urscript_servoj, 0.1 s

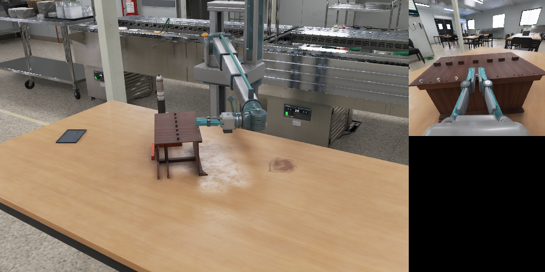R joints -40 83 256 256 -90 -94 -82, 926 432 168, 58 -81 1, -81 -58 -2, 6. Torso joints 555. Base. Camera 2160 1266 763, -76 -50 -40, -54 84 -3
servoj([-0.6935, 1.4485, 0.256, 0.256, -1.5633, -1.6435, -1.4305])
rq_move(238)
set_torso([0.555])
set_base([0.000, 0.000, 0.0000])

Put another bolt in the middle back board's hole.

rq_move(201)
